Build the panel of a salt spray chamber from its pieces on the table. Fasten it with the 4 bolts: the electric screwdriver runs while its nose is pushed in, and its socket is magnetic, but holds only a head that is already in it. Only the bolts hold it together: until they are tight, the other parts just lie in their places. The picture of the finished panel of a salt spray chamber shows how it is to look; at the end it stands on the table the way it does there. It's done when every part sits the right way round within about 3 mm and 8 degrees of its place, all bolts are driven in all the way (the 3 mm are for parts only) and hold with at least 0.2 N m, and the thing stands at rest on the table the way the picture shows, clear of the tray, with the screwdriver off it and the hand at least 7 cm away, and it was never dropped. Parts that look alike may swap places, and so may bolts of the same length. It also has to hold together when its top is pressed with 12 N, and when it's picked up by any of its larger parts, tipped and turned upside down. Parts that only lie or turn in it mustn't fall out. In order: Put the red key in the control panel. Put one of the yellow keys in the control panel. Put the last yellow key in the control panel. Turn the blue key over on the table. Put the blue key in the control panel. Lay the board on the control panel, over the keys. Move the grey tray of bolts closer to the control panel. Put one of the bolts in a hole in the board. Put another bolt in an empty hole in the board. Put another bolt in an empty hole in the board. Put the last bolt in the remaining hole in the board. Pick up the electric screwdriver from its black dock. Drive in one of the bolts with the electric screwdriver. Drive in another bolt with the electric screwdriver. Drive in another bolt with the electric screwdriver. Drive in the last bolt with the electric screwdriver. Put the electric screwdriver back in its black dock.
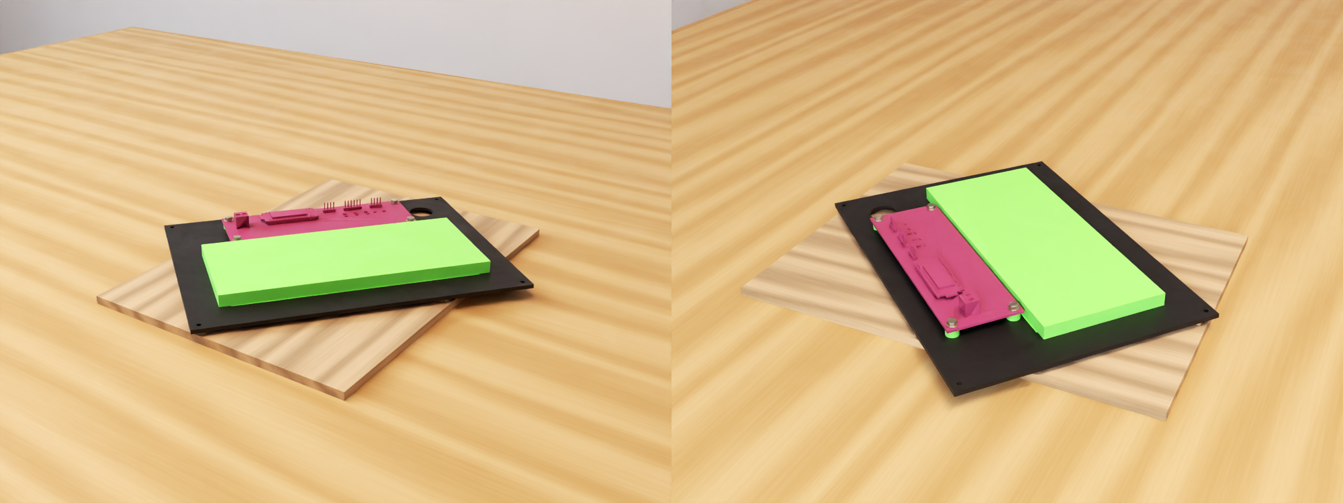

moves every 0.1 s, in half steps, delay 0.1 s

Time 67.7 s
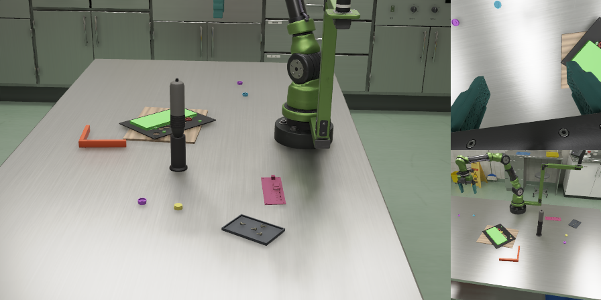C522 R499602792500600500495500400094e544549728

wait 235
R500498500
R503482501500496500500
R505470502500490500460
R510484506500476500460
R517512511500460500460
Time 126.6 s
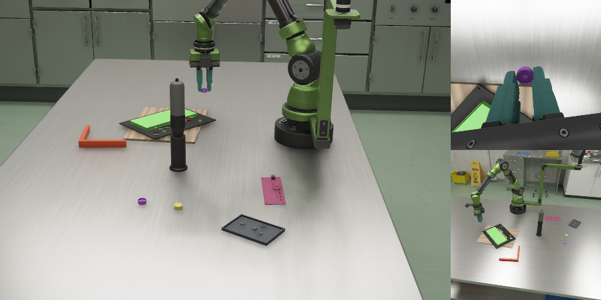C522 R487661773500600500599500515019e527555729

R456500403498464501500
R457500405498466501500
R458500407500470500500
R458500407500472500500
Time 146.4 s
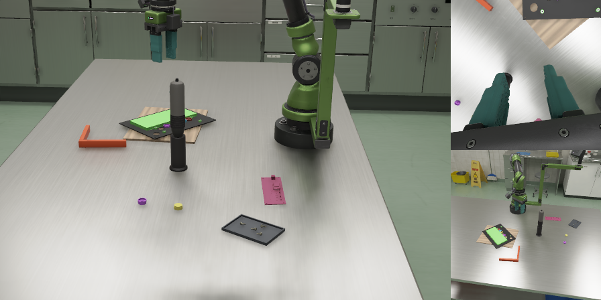C522 R463611687499600500561501579043e539547705

R521470397500488500500
R523482393499488498500
R524492395499488498500
R524500395500490500500
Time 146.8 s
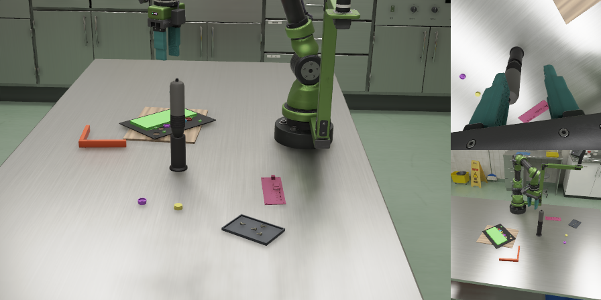C522 R467605665500600500553500585043e537547701

R524500395500490500500
R522506394500488500500
R519512393498488501500
R513526394498486501500
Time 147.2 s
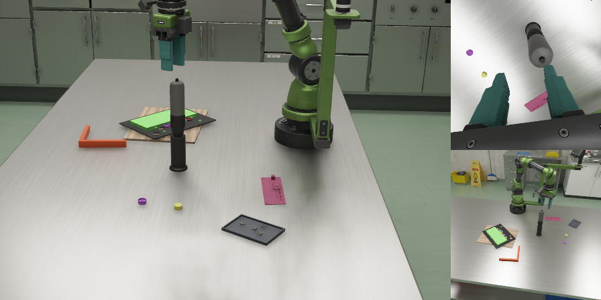C522 R472606641501600500546500589043e531550694

R504540399500486500500
R494556406500488500500
R484570418498488501500
R477582433498488501500
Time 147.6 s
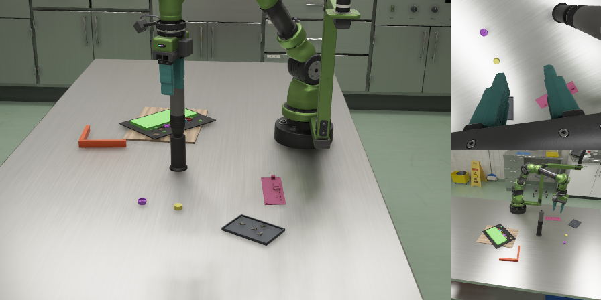C522 R472616620501600501537499593043e522558682

R470590446498490501500
R465596455498492501500
R462598461498494501500
R461598464498494501500
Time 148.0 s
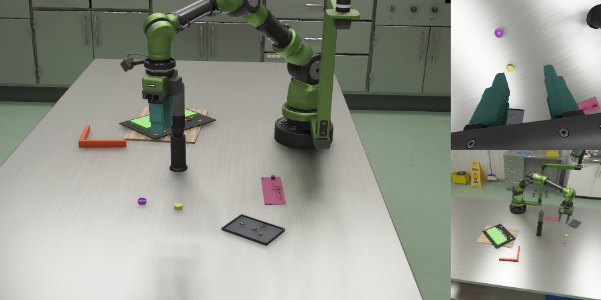C522 R466635609501600500530500595043e513570672

R460600467500494500500
R464598469500494500500
R468592474498494501500
R476574481
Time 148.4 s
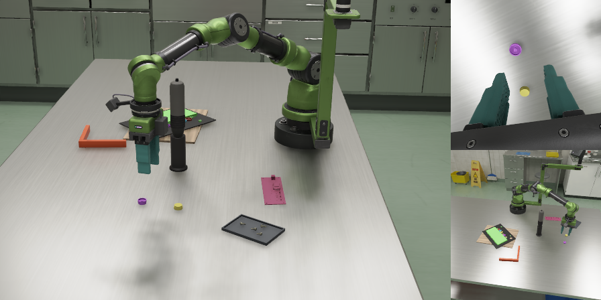C522 R458656602501600500526499597043e506586663

R486554489498496501500
R493534495
R497522499
R498512501
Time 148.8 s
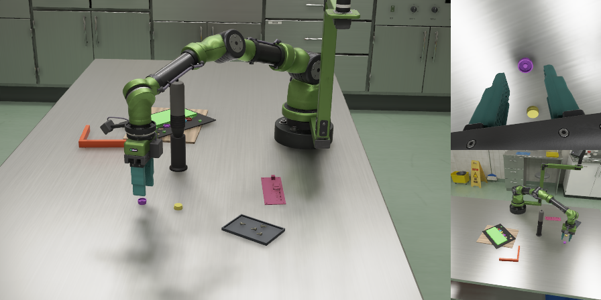C522 R456667599501600500524500597043e504596659

R500508500
hold
hold
hold
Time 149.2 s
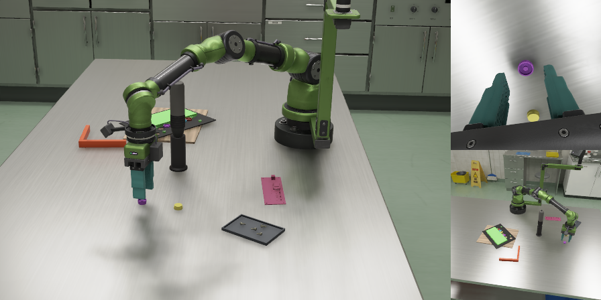C522 R456668599501600499524500597043e504596659

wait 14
R500504500500500500497
R500516500
R501528502
R501526502
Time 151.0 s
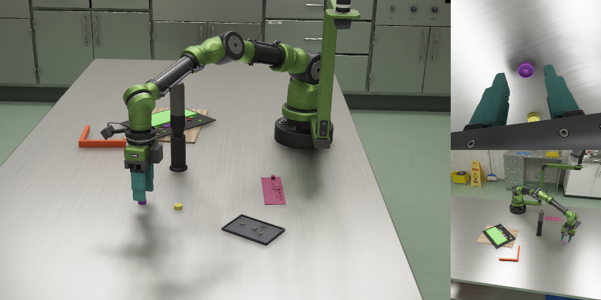C522 R456670599500600500524500597043e503597659

R500516500
R500506500501500502497
hold
R500498500500498500497
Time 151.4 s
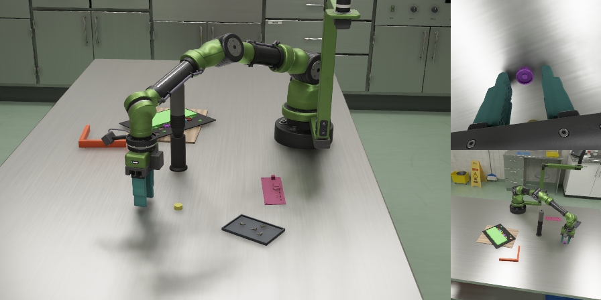C522 R456674600500600500524500597037e503598659

hold
R500500500500500500497
hold
R500500500500500500497
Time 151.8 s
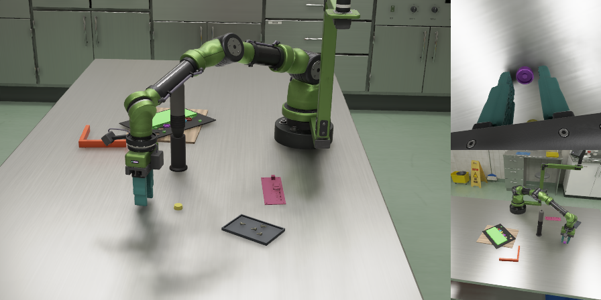C522 R456673600500600500523500597031e503598659

hold
R500500500500500500497
hold
R500500500500500500497
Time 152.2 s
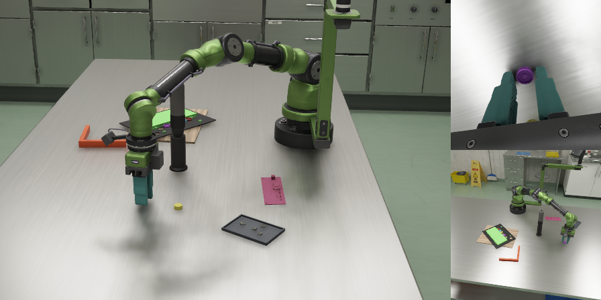C522 R456673600500600500523500597025e503598659

hold
R500500500500500500497
hold
R500500500500500500497
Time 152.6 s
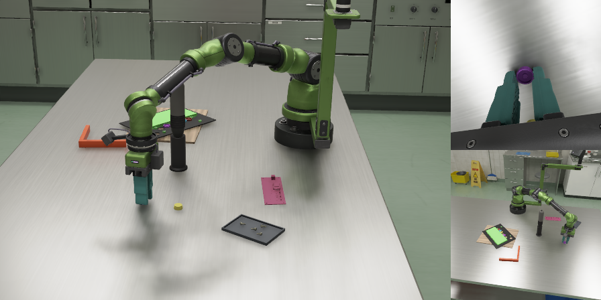C522 R456673600500600500523500597019e503598659

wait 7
Re511496487
hold
hold
hold
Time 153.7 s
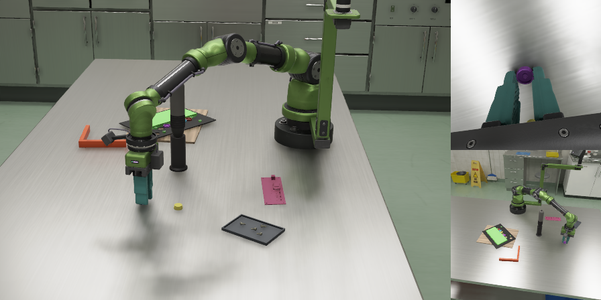C522 R456673600500600500523500597019e504597658

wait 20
R500490500
R500466504500502500500
R500440513
R500418530500504500500
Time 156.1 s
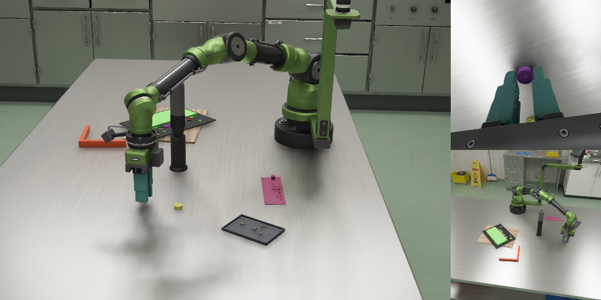C522 R456670600500600500524500597019e505596658

R500408543500506500500
R502406555500508500500
R503408562502506499500
R502410564502506499500
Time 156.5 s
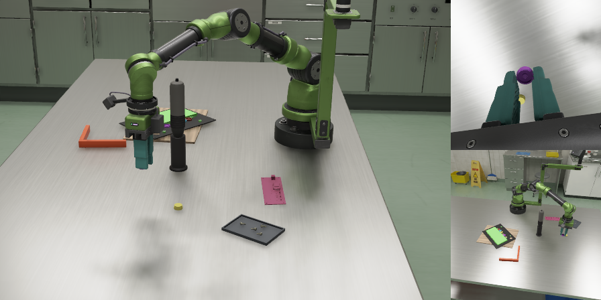C522 R456654607500600500527501596019e507581666

R501414567502506499500
R501414572499508498500
R501416572499510498500
R502418573502510499500
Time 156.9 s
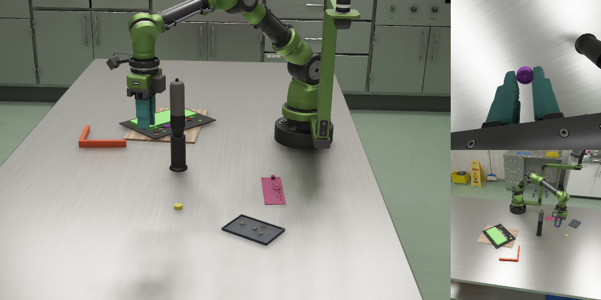C522 R457632623500600499532501595019e513567677

R502422578502510499500
R501430585502510499500
R501440589500510500500
R500450595500510500500
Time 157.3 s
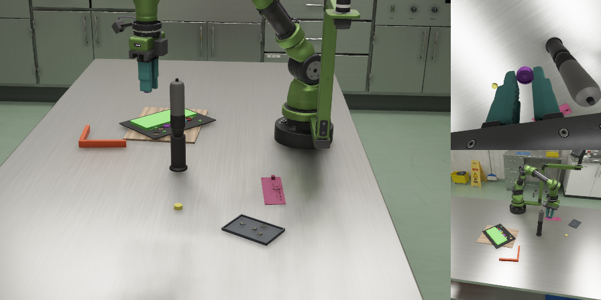C522 R457616640500600500539500592019e520558687

R499458602502512499500
R499470606502512499500
R498480609500512500500
R498488609500512500500
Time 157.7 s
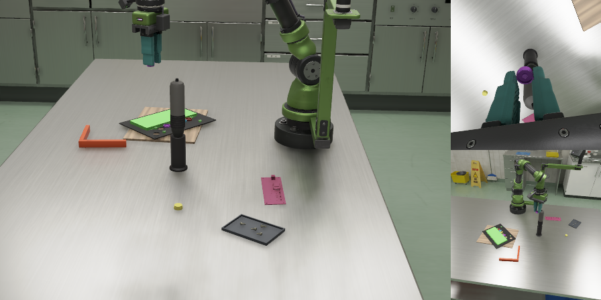C522 R457606662500600500547500588019e527552696

R499494611502512499500
R499500611502512499500
R498506609500512500500
R497516607500512500500
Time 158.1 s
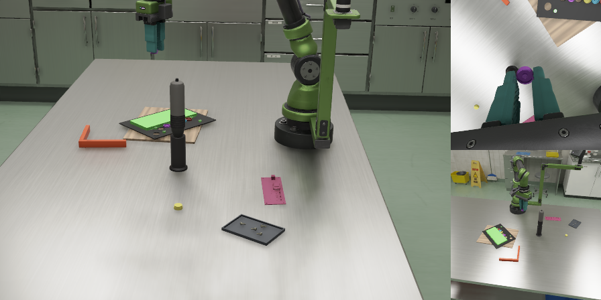C522 R457605686500600500555500584019e533548703

R499532602502512499500
R500552590502512499500
R499572577500512500500
R500590556500512500500
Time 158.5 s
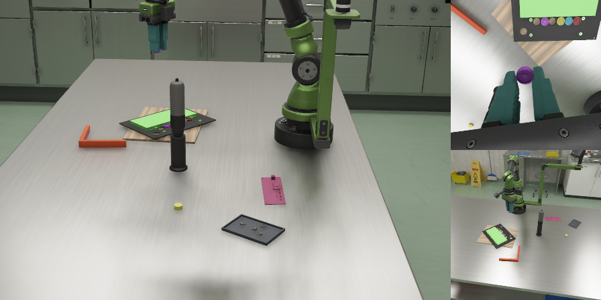C522 R457612707500600500562500578019e535548708

R500600534500512500500
R499606516500508500500
R501610506502506499500
R501610502503506501500
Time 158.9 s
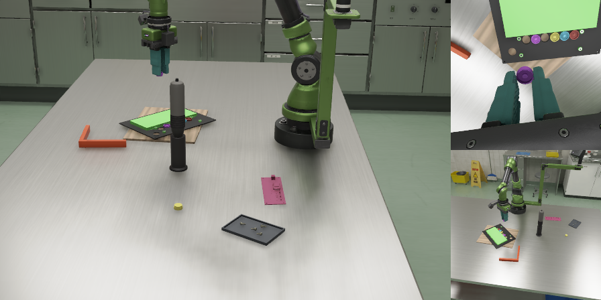C522 R457630716500600499568501573019e531550711

R499606498501506502500
R499600498498506501500
R500584500500504500500
R500560500501504502500
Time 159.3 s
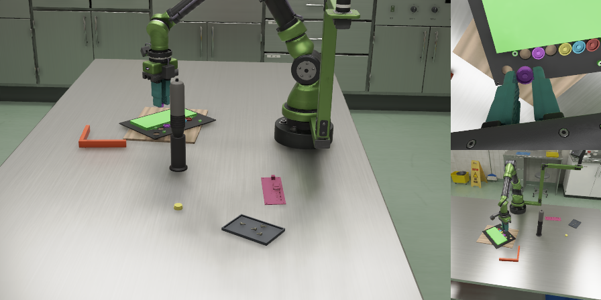C522 R457656716500600500572500570019e521555712

R500538500
R500524500500502500500
R500514500
R499506498
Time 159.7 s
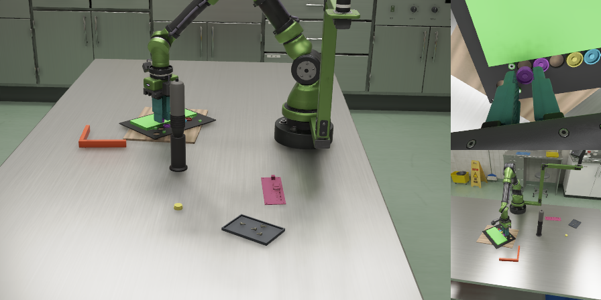C522 R458666716500600500573500568019e517558713

R499504498
hold
R500500500
hold
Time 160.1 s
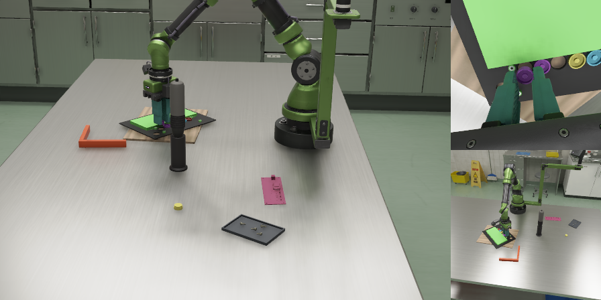C522 R458667716500600500573500568019e516558713

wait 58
R500504500
R500512500
R500516500
R500514500
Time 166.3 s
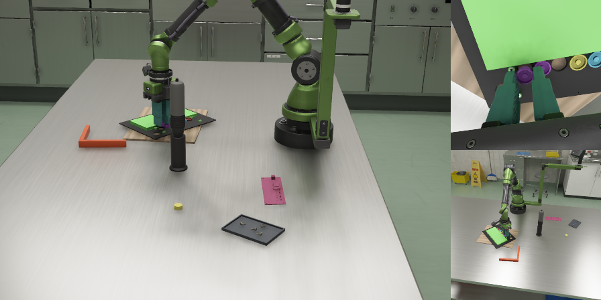C522 R457668716500600500573500568019e515559713

R500508500
hold
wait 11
R500502500
R500504500
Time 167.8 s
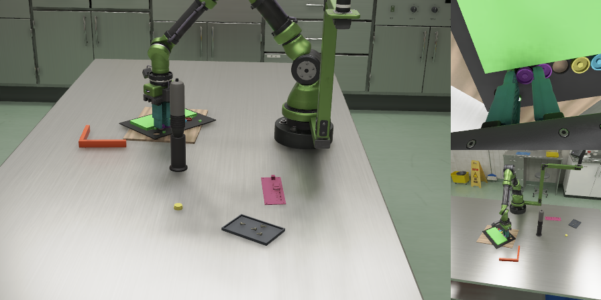C522 R458670716500600500573500568019e514560713

R500506500
hold
R500502500500500500507
hold
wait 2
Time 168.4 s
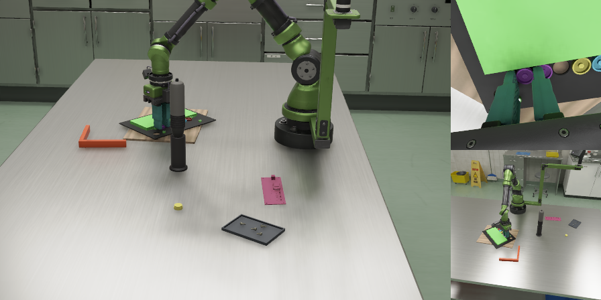C522 R457671716500600500573500568019e514560714

hold
hold
hold
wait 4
Re502502526
